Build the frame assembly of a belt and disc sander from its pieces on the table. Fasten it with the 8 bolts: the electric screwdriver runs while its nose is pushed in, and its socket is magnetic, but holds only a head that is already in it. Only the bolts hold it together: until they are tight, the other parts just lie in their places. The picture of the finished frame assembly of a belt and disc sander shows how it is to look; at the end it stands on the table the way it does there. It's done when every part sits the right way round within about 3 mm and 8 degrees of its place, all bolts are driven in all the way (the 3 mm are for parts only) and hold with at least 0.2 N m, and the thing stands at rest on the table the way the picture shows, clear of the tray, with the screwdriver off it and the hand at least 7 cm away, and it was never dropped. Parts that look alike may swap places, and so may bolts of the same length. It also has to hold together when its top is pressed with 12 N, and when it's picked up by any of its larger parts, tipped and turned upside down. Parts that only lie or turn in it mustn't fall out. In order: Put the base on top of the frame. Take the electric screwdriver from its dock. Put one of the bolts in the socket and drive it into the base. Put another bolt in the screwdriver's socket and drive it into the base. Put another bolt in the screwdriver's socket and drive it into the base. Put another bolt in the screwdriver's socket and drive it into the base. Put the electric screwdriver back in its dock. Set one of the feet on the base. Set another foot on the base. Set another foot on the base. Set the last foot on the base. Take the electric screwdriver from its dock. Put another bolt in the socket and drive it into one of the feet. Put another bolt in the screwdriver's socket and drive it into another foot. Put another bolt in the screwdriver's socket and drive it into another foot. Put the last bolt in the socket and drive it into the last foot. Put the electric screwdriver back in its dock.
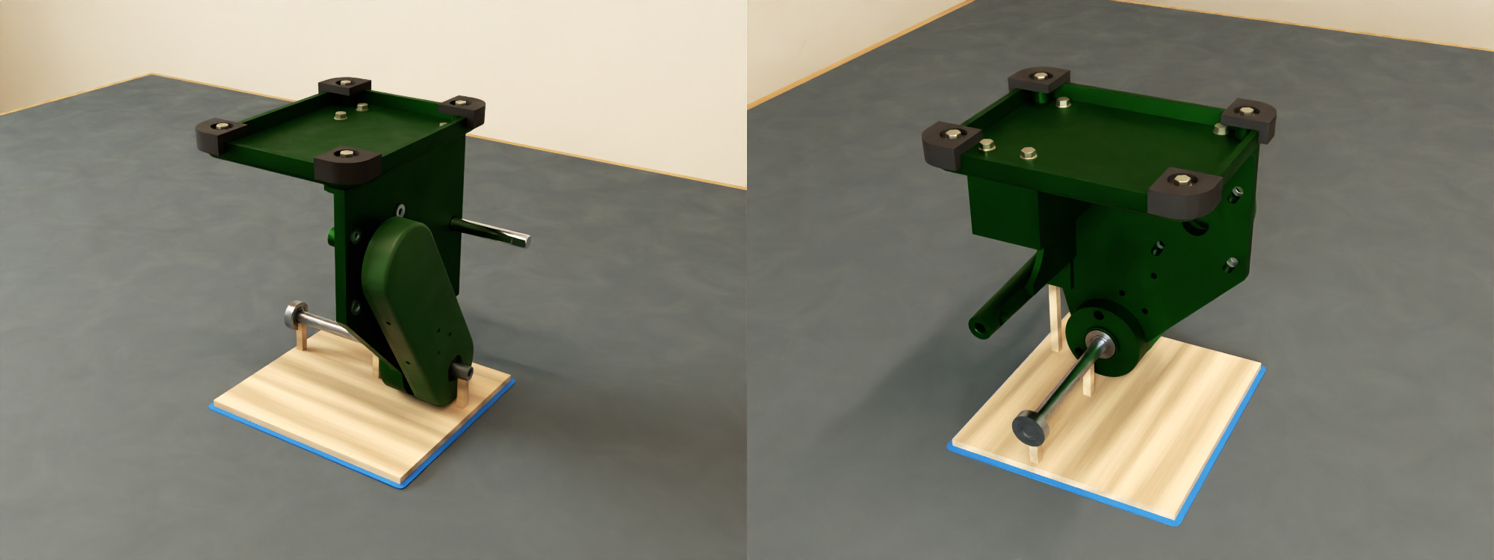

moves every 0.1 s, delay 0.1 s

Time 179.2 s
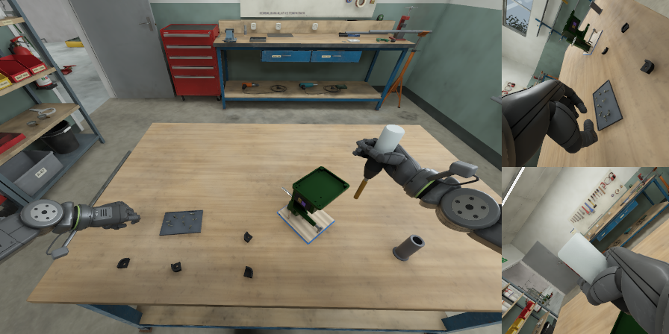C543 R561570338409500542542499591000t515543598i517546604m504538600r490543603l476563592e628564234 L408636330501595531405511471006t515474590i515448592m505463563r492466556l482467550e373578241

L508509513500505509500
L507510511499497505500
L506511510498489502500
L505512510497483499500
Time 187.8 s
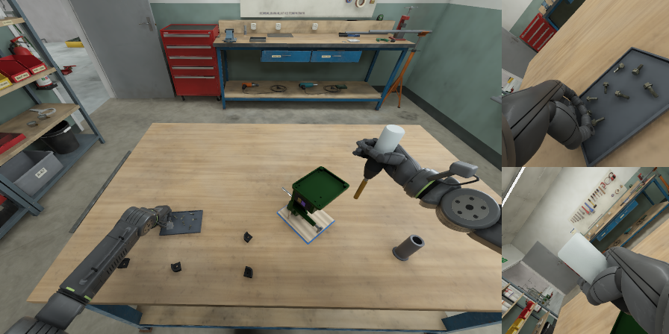C543 R561570337409500542542499591000t515543598i517546604m504538600r490543603l476562592e628564234 L420669349501600500504500400000t515465589i516454590m505463553r491464547l482465543e403616253

hold
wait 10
Lt501496499
hold
hold
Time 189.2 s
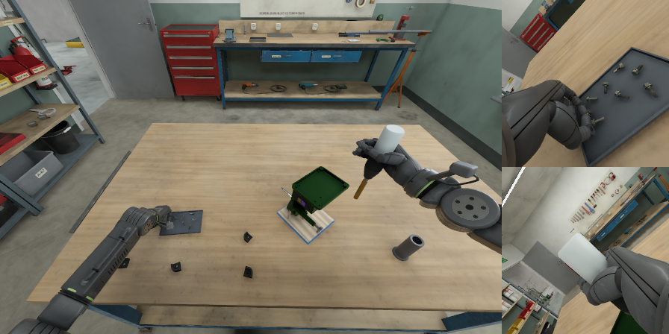C543 R561570338409500542542499591000t515543598i517546604m504538600r490543603l476562592e628564235 L420669349500600500504500400000t515466589i516454590m505463553r491464547l482465543e404616253

hold
Rr499500500l501499500
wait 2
Rr501499500
Rr501499500l500500501 Lt501497499i501504498
hold
Lt501498499i501503498
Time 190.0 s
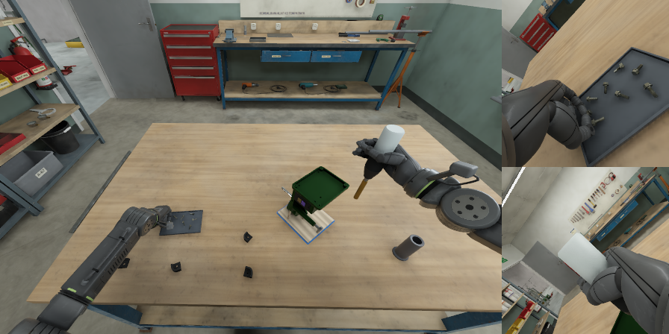C543 R561570338409500542542499591000t515543598i517546604m504538600r490544604l476563592e628564235 L420669349500600500504500400000t515466589i516454590m505463553r491464547l482465543e403616253

Rl500502500
Rl500503500 Li500503499
Lt500498500
Rr499500500 Lt500499500
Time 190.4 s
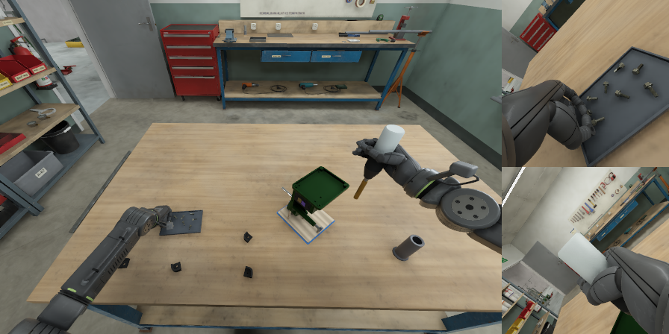C543 R561570338409500542542499591000t515543598i517546604m504538600r490544604l476566592e628564234 L420669349500600500504500400000t515466589i516454590m505463553r491464547l482465543e404616253

Rl501500500 Li500502499
hold
Rr501500500 Lt500498499m500500501
Ll500500501
Rr501499500 Lt500498500r500500501
Rr500498499
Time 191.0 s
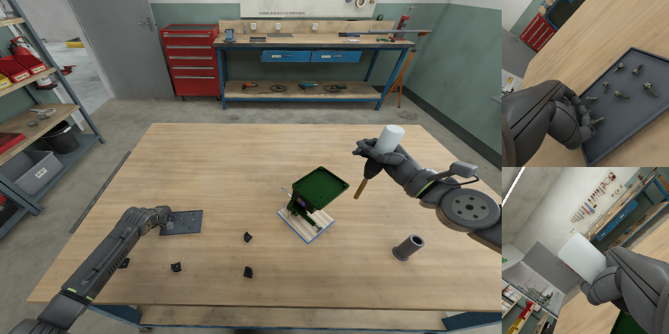C543 R561570338409500542542499591000t515543598i517546604m504538600r490545604l477566592e628564234 L420669349500600500504500400000t515466589i516454590m505463554r491464548l482465544e404616253

hold
hold
Rl499500500
hold
hold
Rl501499500
hold
hold
hold
Rl500499500
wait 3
R499498499500500500500l500499500
R498496498499498503500
R498492497499495507500
